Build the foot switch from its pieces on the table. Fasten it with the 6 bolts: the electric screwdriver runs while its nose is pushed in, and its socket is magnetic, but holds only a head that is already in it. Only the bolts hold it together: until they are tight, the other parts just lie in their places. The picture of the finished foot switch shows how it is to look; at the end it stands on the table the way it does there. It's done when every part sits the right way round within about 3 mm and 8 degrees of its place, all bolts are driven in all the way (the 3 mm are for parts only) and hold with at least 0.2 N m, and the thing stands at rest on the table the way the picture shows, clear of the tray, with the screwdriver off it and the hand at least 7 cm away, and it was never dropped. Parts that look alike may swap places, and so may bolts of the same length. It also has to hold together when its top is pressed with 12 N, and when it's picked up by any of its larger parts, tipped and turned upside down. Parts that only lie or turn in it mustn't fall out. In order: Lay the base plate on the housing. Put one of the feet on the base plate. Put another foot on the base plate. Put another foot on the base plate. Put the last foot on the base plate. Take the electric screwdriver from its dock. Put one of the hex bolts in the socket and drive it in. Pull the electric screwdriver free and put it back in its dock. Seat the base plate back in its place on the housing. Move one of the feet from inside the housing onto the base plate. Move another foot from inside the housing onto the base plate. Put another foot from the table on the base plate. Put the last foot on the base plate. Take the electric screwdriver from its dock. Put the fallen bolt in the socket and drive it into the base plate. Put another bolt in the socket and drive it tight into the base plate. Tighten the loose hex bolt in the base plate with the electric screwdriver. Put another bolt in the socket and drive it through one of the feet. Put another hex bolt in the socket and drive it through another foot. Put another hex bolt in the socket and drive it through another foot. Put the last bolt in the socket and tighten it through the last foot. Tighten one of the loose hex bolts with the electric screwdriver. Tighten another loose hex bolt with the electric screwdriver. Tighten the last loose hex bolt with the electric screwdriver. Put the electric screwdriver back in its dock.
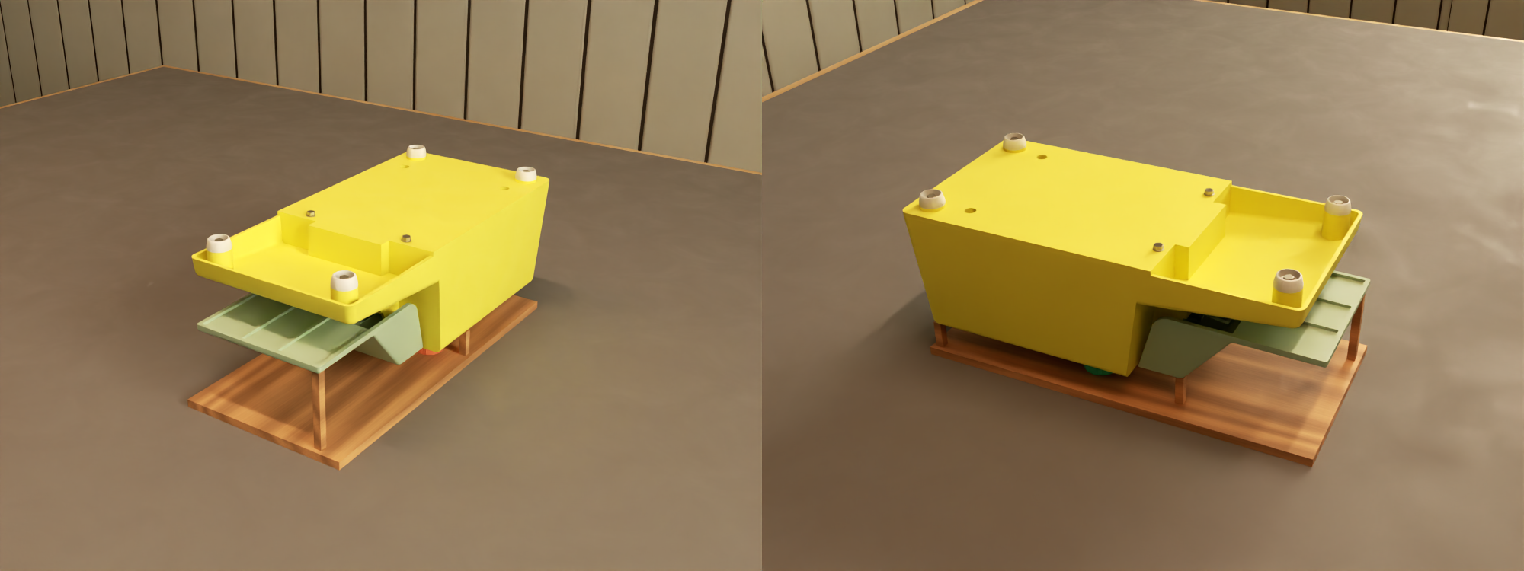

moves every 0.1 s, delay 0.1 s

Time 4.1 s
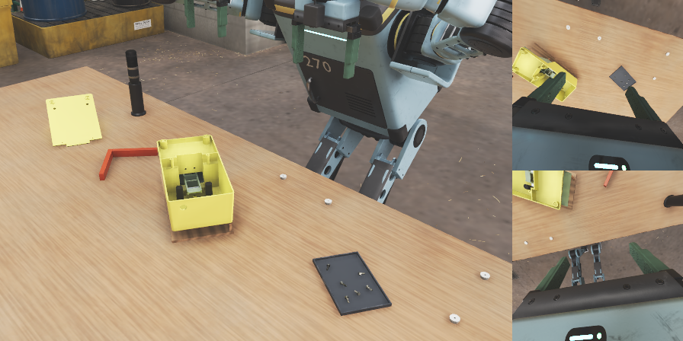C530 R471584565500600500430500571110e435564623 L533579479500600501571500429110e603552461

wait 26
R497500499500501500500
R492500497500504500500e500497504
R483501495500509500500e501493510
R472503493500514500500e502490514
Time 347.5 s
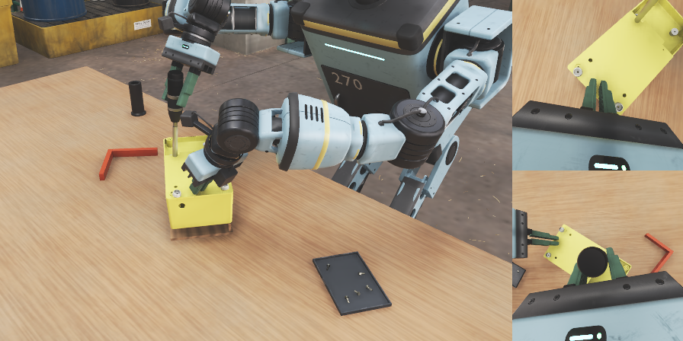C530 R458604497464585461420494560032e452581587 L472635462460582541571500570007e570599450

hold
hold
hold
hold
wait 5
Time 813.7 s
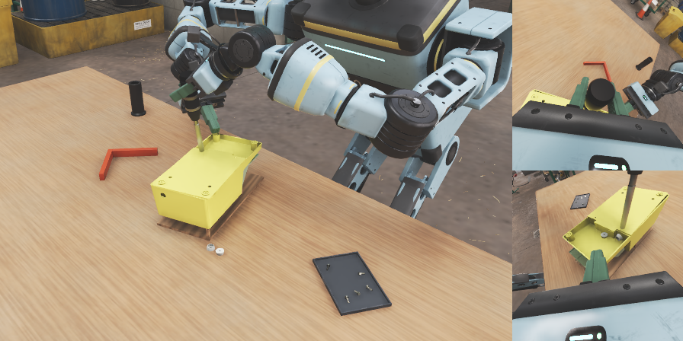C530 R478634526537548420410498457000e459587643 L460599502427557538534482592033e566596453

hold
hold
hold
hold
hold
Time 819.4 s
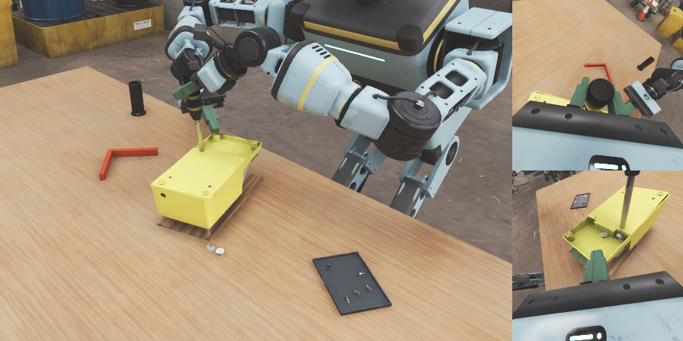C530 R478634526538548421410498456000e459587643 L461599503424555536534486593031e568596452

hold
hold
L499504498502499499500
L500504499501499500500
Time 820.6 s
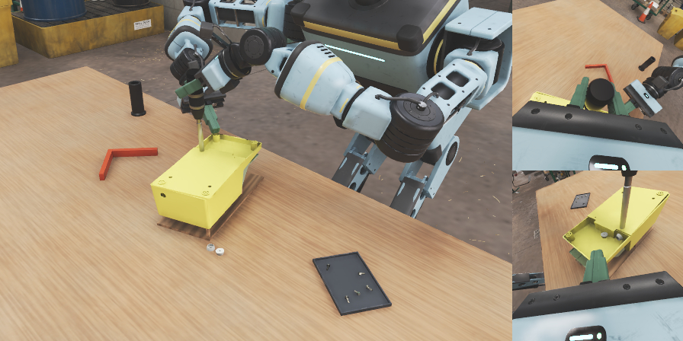C530 R478634526538548421410498456000e459587643 L462599504422553533534491594032e569596451

hold
hold
hold
hold
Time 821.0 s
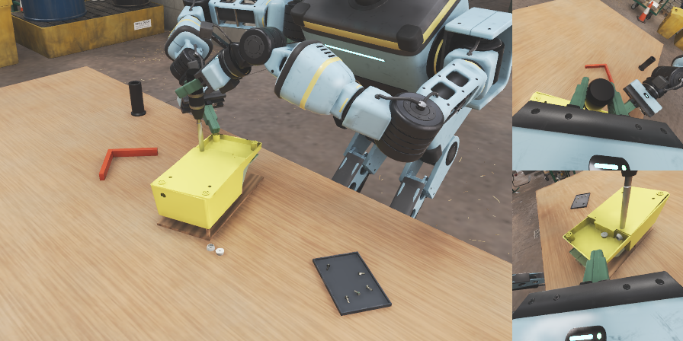C530 R478634526538548421410498456000e459587643 L462599504422554533534491594032e569596451

hold
hold
hold
hold
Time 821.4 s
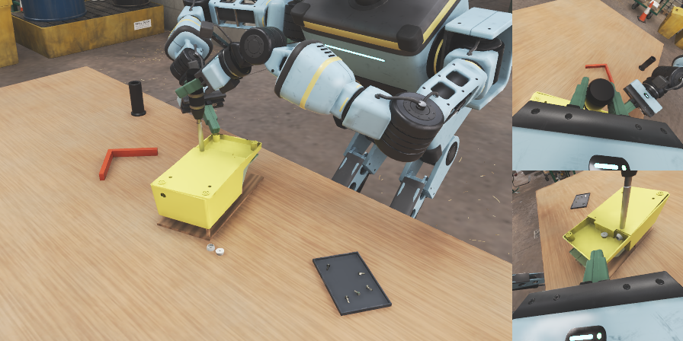C530 R478634526538548421410498456000e459587643 L463599504422554533534491594032e569596451

hold
hold
hold
hold
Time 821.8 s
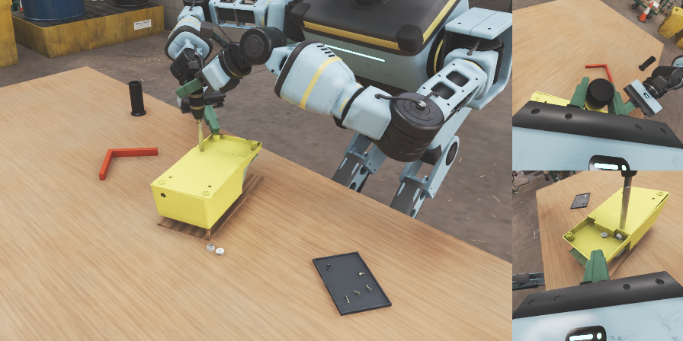C530 R478634526538548421410498456000e459587643 L463599504422553533534491594032e569596451

hold
hold
hold
hold
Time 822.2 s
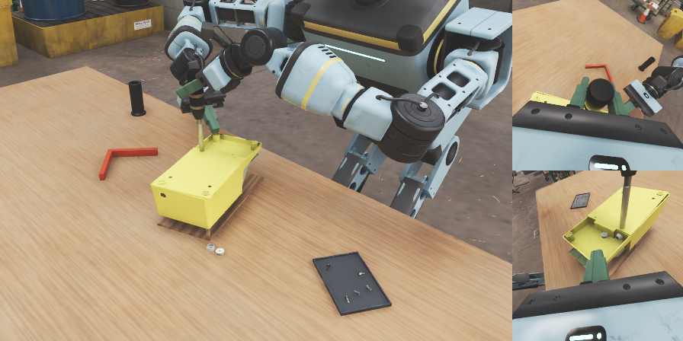C530 R478634526537548421410498456000e459587643 L463599504422553533534491594032e569596451

hold
hold
hold
hold
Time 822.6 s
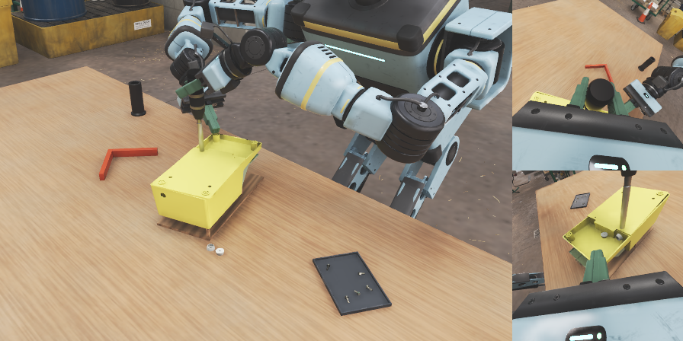C530 R478634526537548421410498456000e459587643 L463599504422553534534490594032e569596451

hold
hold
hold
hold
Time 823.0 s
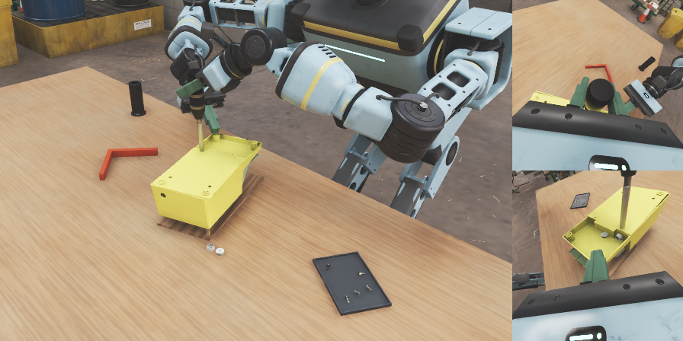C530 R478634526537548421410498456000e459587643 L463599504422553533534491594032e569596451

hold
hold
hold
L498504501500500500500
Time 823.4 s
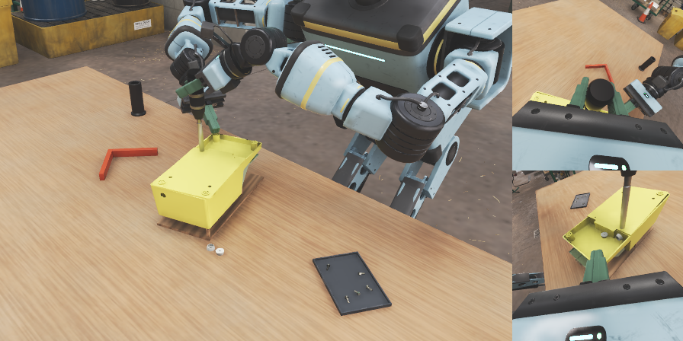C530 R478634526537548421410498456000e459587643 L463599504422553533534491594032e569596451

R499515501 L499504502499500500500
L500504502498500501500
L500504502498501501500
L500504503498501501500
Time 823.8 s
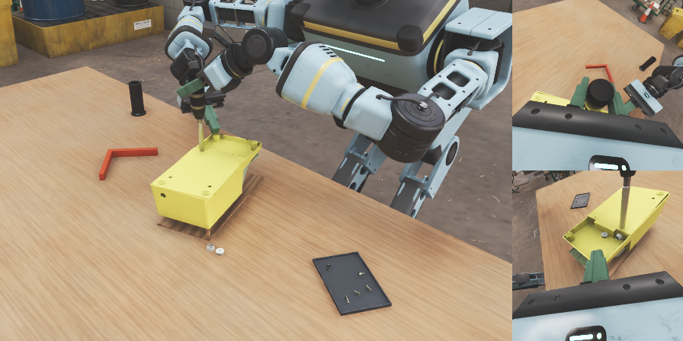C530 R478634526538548421410499456000e459587643 L463599504421553532534493594032e569596450

L500504503498500502500
hold
L499503501
hold
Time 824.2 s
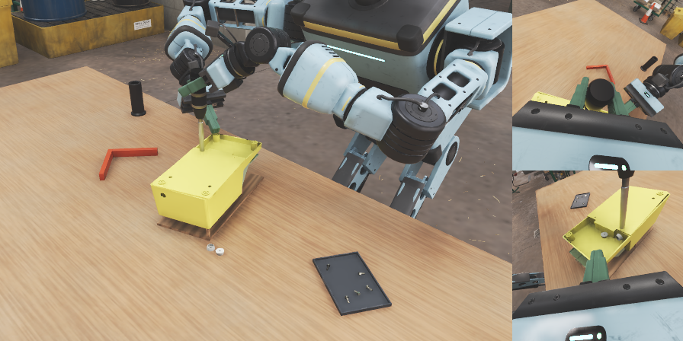C530 R478634526538548421410499456000e459587643 L464599505420552530533495594032e569596450

R500515501
hold
hold
hold
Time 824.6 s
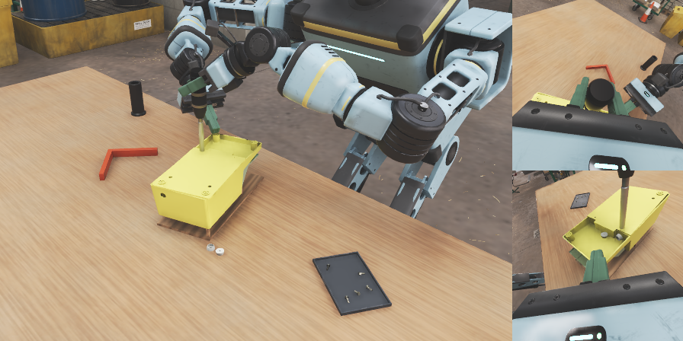C530 R478634526537548421410498457000e459587643 L464599505421552531534495594032e569596450

hold
hold
hold
hold
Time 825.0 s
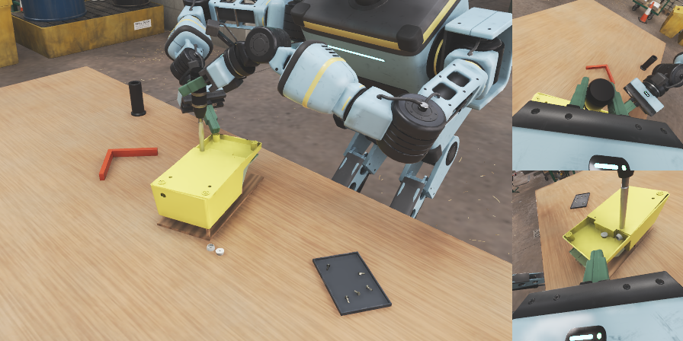C530 R478634526537548421410498457000e459587643 L464598506420552531534496594032e569596450

hold
hold
hold
hold
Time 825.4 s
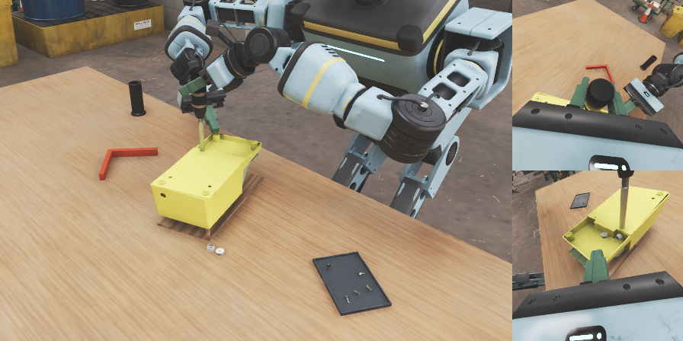C530 R478634526537548421410498457000e459587643 L464599506420552531534496594032e569596450

L498504499
hold
hold
hold
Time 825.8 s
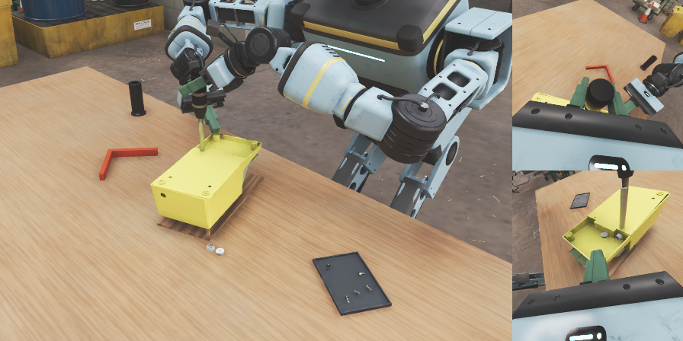C530 R478634526537548421410498457000e459587643 L464598506420552531534496594032e569596450

hold
hold
hold
hold
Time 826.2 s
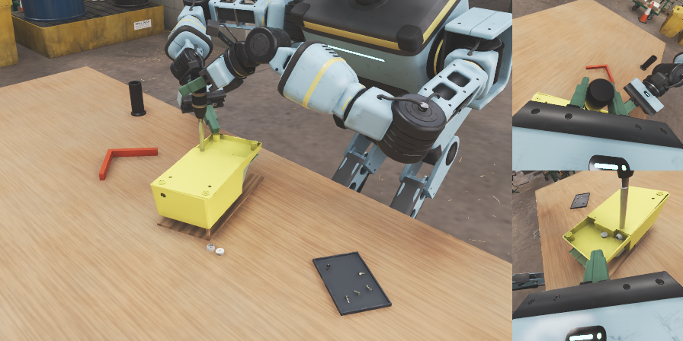C530 R478634526537548421410498457000e459587643 L464599506420552531534496594032e569596450

hold
hold
hold
hold
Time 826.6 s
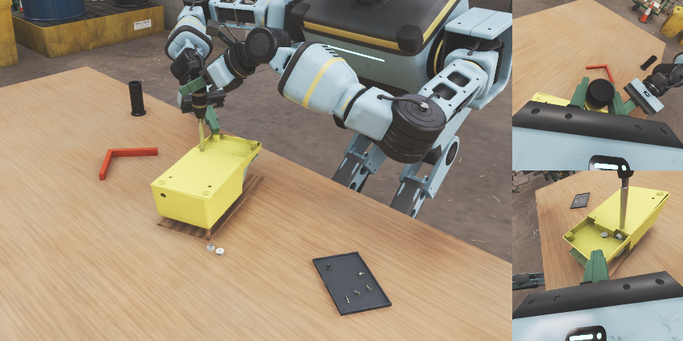C530 R478634526537548421410498457000e459587643 L464598506420552531534496594032e569596450

hold
hold
hold
hold
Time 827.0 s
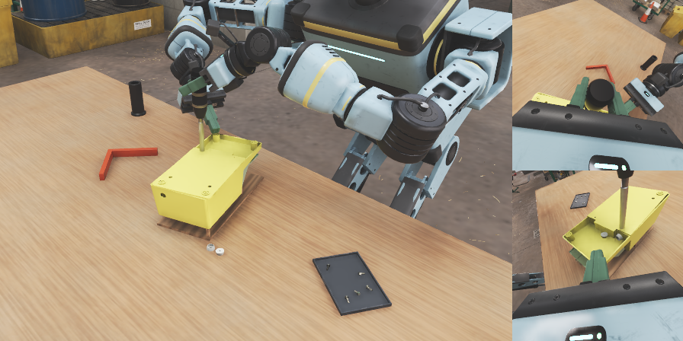C530 R478634526537548421410498457000e459587643 L464598506420552531534496594032e569596450

hold
hold
L498504500500500500500
L499504500499500501500
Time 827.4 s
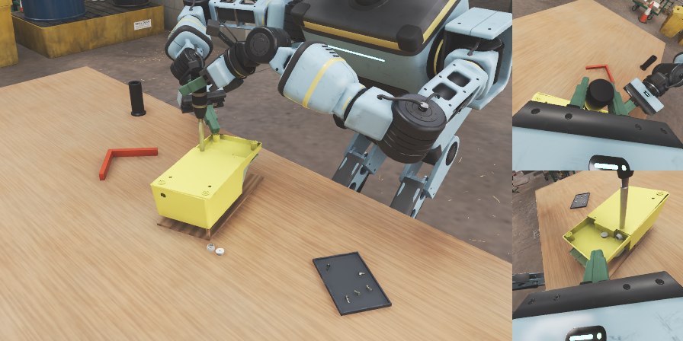C530 R478634526537548421410498457000e459587643 L464598506420552531534496594032e569596450

R499514501 L500504501
L500505501499500501500
L500505501499500501500
L500504500500500501500
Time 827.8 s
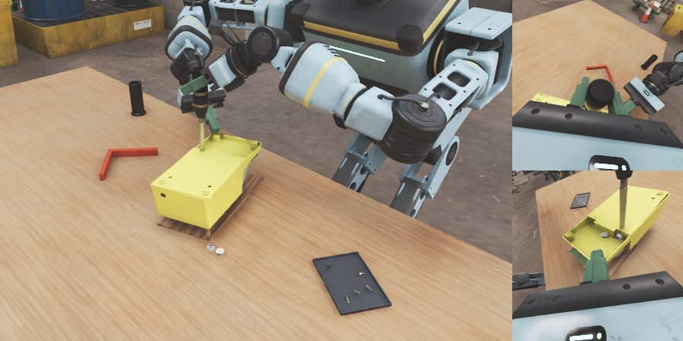C530 R478634526537549421410499456000e459587643 L465598507420551530534499594032e570596450

L499504499500501500500
hold
hold
hold
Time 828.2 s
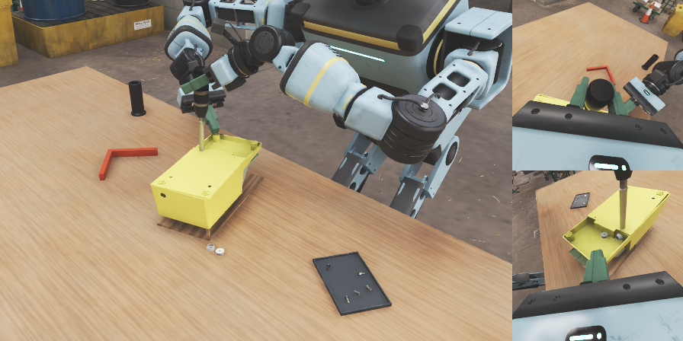C530 R478634526537549421410499456000e459587643 L465598507418550529534501594033e570597450

hold
hold
hold
hold
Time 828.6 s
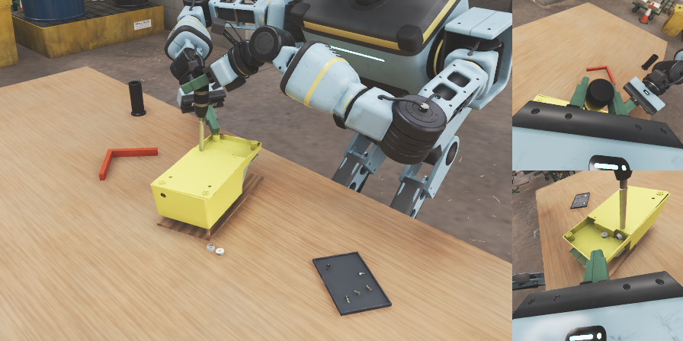C530 R478634526537549421410499456000e459587643 L465598507418550529535501594033e570597450

hold
hold
hold
hold
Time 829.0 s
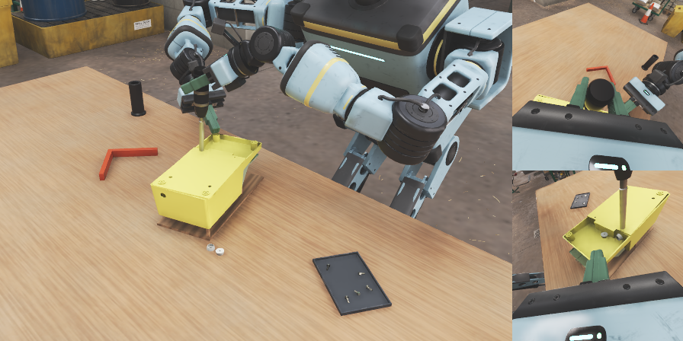C530 R478634526537549421410499456000e459587643 L465598507418550529534501594033e570597450

hold
hold
hold
hold
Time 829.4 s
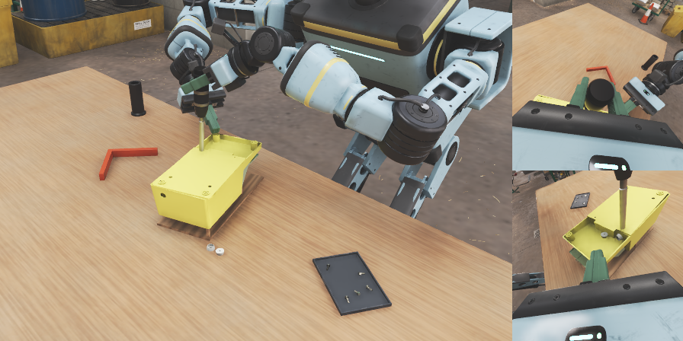C530 R478634526537549421410499456000e459587643 L465598507418550530535501594033e570597450

hold
hold
hold
hold
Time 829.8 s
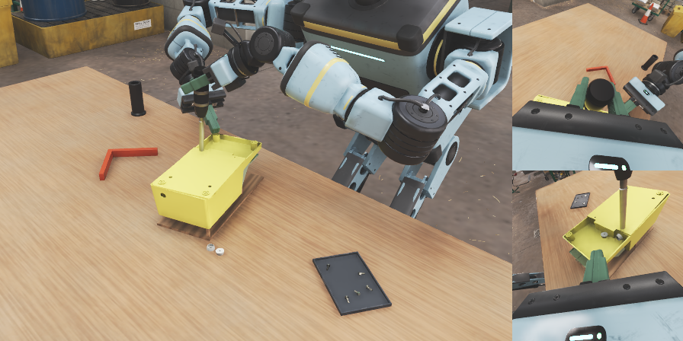C530 R478634526538549421410499456000e459587643 L465598507418549530535501594033e570597450

hold
hold
hold
hold
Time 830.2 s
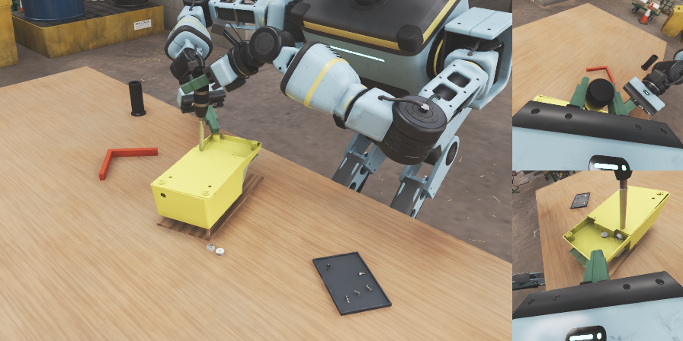C530 R478634526538549421410499456000e459587643 L465598507418550530535501594033e570597450

hold
hold
hold
hold
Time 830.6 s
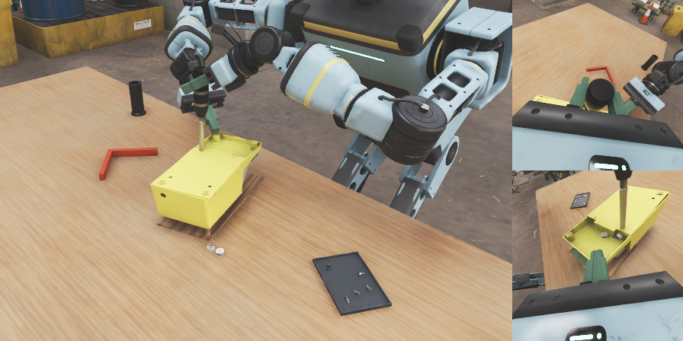C530 R478634526538549421410499456000e459587643 L465598507418550530535501594033e570597450

hold
hold
hold
hold
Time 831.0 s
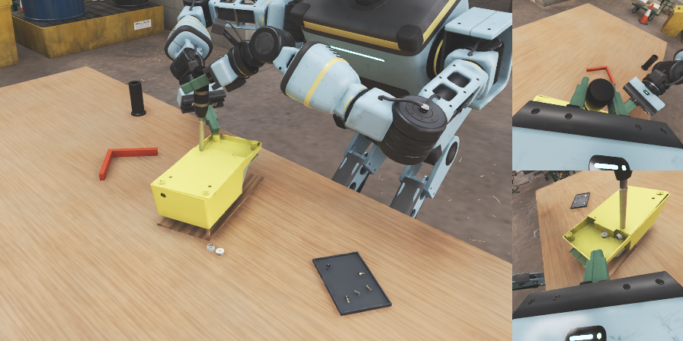C530 R478634526537549421410499456000e459587643 L465598507418549530535501594033e570597450

hold
hold
hold
L499505498
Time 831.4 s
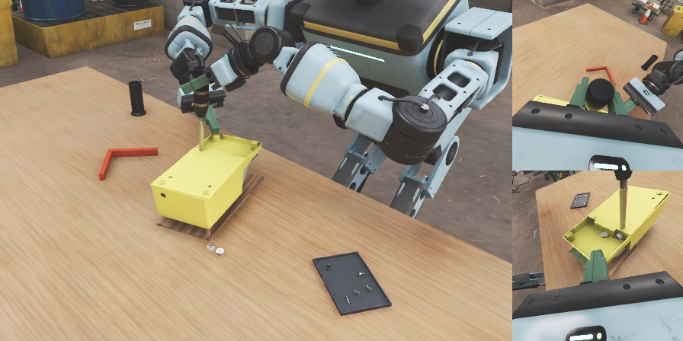C530 R478634526538549421410499456000e459587643 L465598507418549530535501594033e570597450

hold
hold
hold
hold
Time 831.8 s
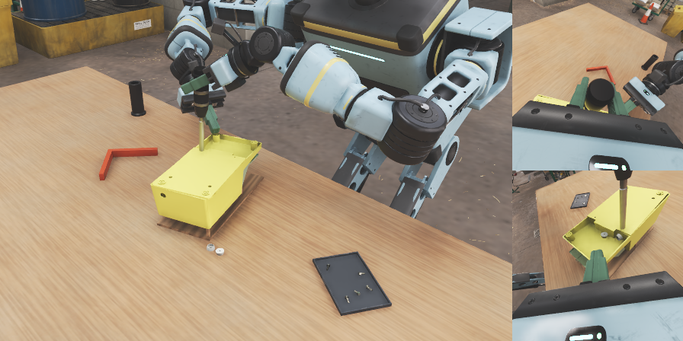C530 R478634526537549421410499456000e459587643 L465598507418550529535501594033e570597450

hold
hold
hold
hold
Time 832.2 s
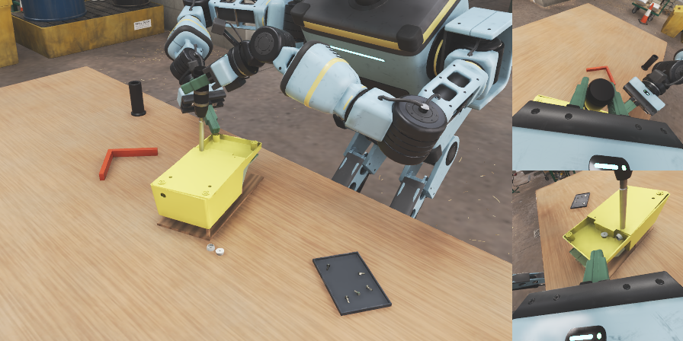C530 R478634526537549421410499456000e459587643 L465598507418549529535501594033e570597450

hold
hold
hold
hold
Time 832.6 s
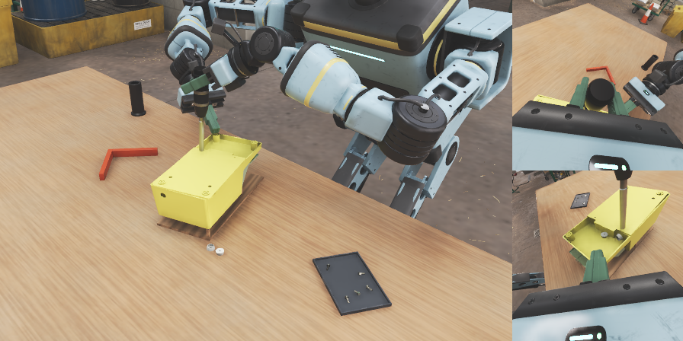C530 R478634526538549421410499456000e459587643 L465598507418549529535501594033e570597450

hold
hold
hold
hold
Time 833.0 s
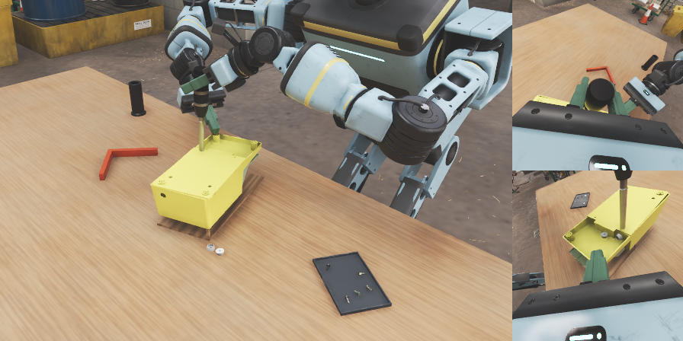C530 R478634526537549421410499456000e459587643 L465598507418549529535501594033e570597450

hold
hold
hold
hold
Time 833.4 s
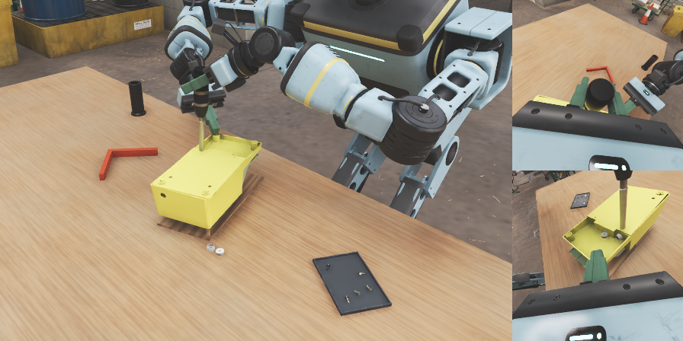C530 R478634526537549421410499456000e459587643 L465598508418549529535501594033e570597450

hold
hold
hold
L498505497
